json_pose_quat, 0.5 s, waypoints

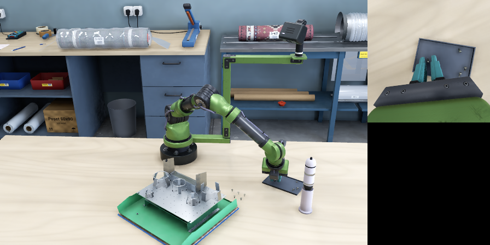R 194 417 26, -53 11 -84, 19 98 0, 16. Camera 1553 246 907, -90 -13 -42, -12 99 -4
{"arm": {"position": [0.194, 0.417, 0.026], "rotation": [0.282, -0.091, -0.955, -0.029], "gripper": 0.016}}

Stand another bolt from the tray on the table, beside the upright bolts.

{"arm": {"position": [0.192, 0.420, 0.032], "rotation": [0.517, -0.087, -0.850, -0.054], "gripper": 0.015}}
